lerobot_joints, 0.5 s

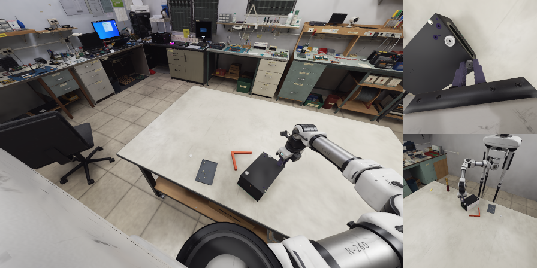R joints 59 96 -107 87 -83 73 -19, 782 -172 108, 0 0 -100, 71 -71 0, 17. Torso joints 682. Base. Head 25 45. Camera 244 35 716, 64 30 -70, 43 -90 0
{"j1.pos": 58.9, "j2.pos": 96.2, "j3.pos": -107.2, "j4.pos": 86.6, "j5.pos": -82.5, "j6.pos": 73.4, "j7.pos": -19.3, "grip.pos": 15, "t1.pos": 681.8, "forward.pos": 0.0, "left.pos": 0.0, "turn_left.pos": 0.0, "pan.pos": 25.3, "tilt.pos": 44.8}

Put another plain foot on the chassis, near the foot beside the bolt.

{"j1.pos": 58.9, "j2.pos": 96.2, "j3.pos": -107.2, "j4.pos": 86.6, "j5.pos": -82.5, "j6.pos": 73.4, "j7.pos": -19.3, "grip.pos": 29, "t1.pos": 681.8, "forward.pos": 0.0, "left.pos": 0.0, "turn_left.pos": 0.0, "pan.pos": 25.2, "tilt.pos": 44.8}
